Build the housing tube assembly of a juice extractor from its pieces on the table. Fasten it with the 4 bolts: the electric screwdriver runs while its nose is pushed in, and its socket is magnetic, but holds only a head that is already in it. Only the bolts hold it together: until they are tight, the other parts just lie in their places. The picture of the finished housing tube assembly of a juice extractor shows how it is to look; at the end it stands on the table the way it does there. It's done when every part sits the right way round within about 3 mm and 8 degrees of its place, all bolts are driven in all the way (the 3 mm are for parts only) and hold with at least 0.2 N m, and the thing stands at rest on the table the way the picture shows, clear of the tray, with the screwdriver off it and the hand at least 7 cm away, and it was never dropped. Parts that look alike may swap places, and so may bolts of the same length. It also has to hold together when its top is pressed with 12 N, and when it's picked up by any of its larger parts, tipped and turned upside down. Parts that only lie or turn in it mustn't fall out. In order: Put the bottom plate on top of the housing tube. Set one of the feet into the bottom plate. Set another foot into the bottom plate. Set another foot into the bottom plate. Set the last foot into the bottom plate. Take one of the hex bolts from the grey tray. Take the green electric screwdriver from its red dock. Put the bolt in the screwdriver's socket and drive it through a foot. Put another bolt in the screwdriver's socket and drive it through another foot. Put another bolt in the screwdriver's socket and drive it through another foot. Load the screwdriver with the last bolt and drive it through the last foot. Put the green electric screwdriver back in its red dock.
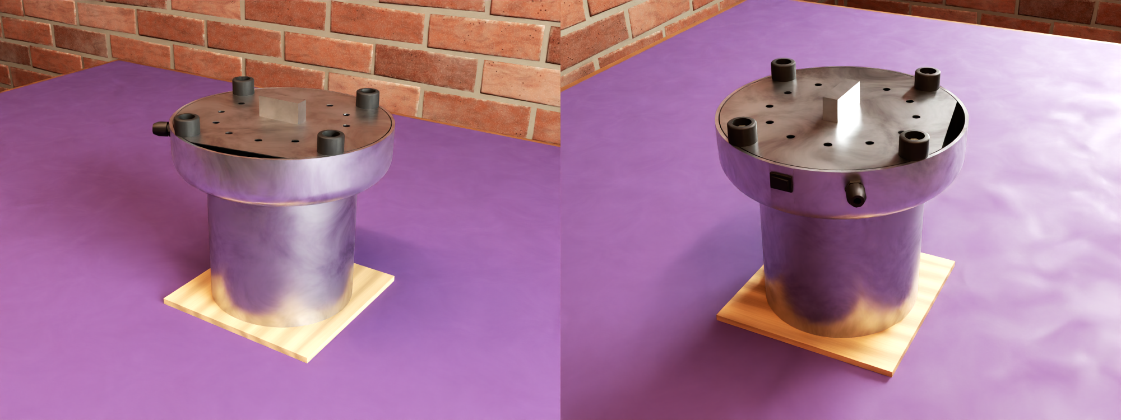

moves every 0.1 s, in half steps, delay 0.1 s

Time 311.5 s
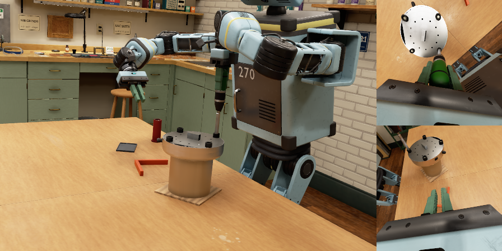C513 R463577658541564434415500447011e480528759 L532553612500600500549500587035e559519543

hold
L500508500
hold
L500508500
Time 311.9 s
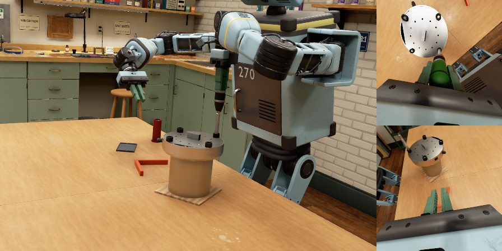C513 R463577658541564434415500447011e480528759 L532553612500600500548500588035e559519543

hold
L500510500
hold
L502508500
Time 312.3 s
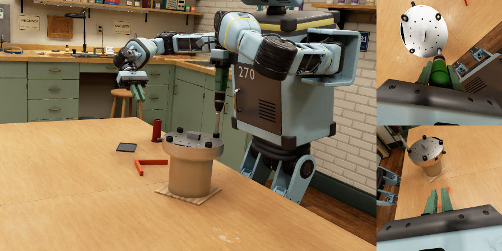C513 R463577658541564434415500447011e480528759 L532553612500600500549500587035e559519543

hold
hold
hold
hold
hold
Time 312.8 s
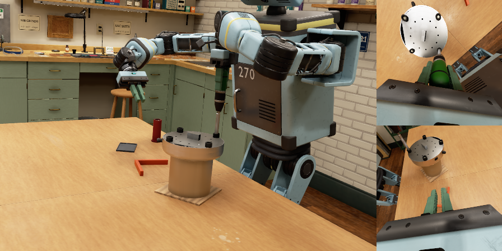C513 R463577658541564434415500447011e480528759 L532553612500600500549500587035e560519543

L500510500
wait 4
Le493554512
hold
L500508500
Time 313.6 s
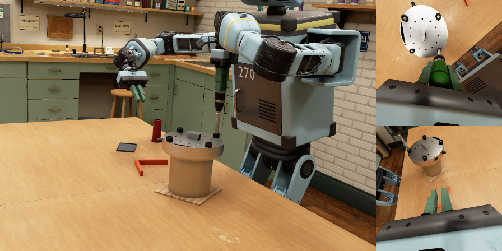C513 R463577658541564434415500447011e480528759 L532553612500600500549500587035e559523544

hold
hold
hold
hold
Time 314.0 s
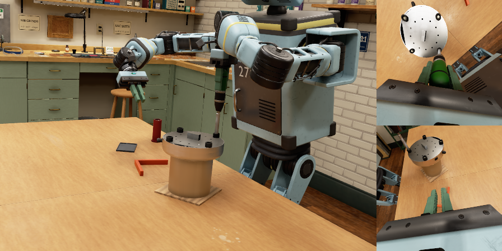C513 R463577658541564434415500447011e480527759 L532553612500600500549500587035e558525545

hold
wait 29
L500502498e501494496
L500492498e502480493
L501476498e505458495
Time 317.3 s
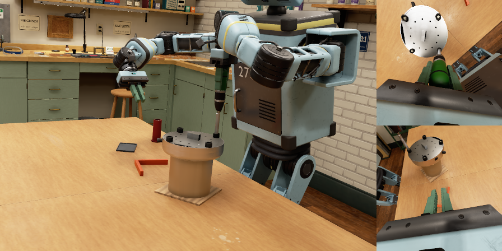C513 R463578658541564434415500447011e480528759 L532553612501600500549500587035e558524545

L502460500e507438494
L500448500e508430498
L500450502e508436498
L500462500e510448500
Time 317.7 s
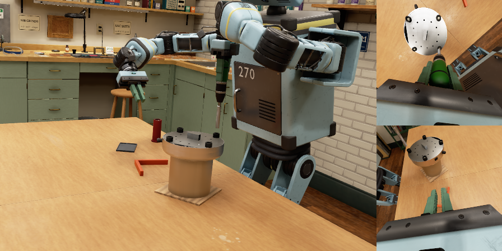C513 R463577658541564434415500447011e480527759 L532544612500600499549500587035e559513544

L498476500e508466500
hold
L500496500
hold
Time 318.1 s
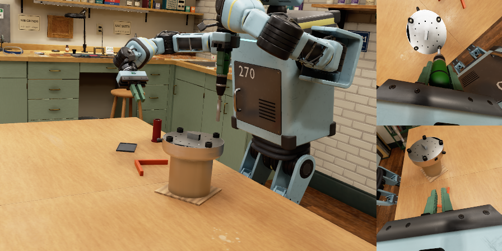C513 R463577658541564434415500447011e480527759 L532540612500600499549500587035e561505544

hold
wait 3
B500499500
B500497500
B500494500
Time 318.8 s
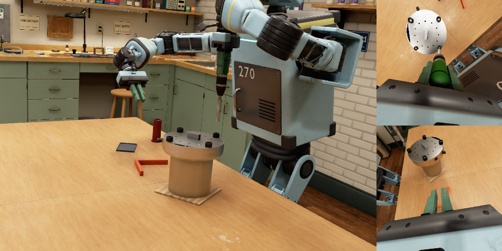C513 R462577658541564434415500447011e480527759 L532540612500600500549500587035e561505544

B500490500
B500487500
B500484500
B500482500
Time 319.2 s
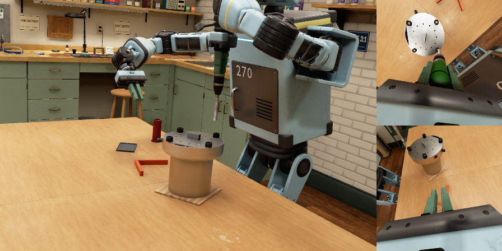C513 R460577662541564434415500447011e478527762 L530540616500600500549500587035e559505547

B500479500
B500476500
B500474500
B500472500
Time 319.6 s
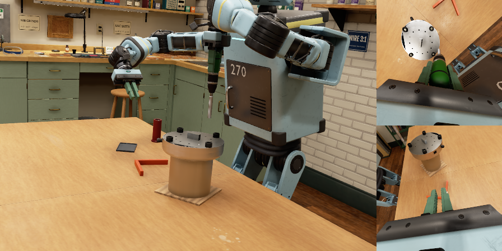C513 R455577670541564435415500447011e474527770 L525540624500600500549500587035e554505555

B500469500
B500467500
B500466500
B500464500
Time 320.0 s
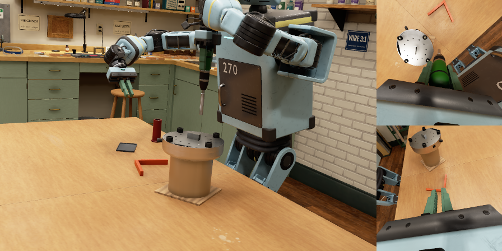C513 R448577682541564434415500447011e467527781 L518540635500600500549500587035e548505566

B500463500
B500462500
B500461500
B500461500
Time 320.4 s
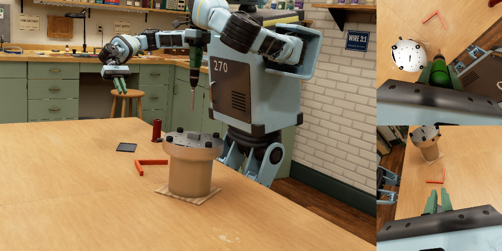C513 R441577694541564434415500447011e459527795 L511540648500600500549500587035e539505580

B501461500
B501460500
B500460500
B500461500
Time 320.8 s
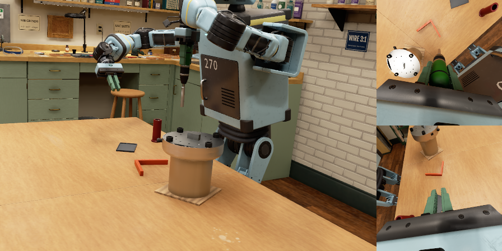C513 R431577710541564435415500447011e450527809 L500540664500600500549500587035e530505594

B500462500
B500463500
B500465500
B500466499
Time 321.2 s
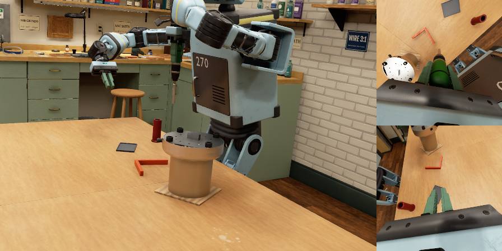C513 R422577725541564434415500447011e441527824 L492540678500600499549500587035e522505609

B500467499
B500469500
B500471500
B500474500
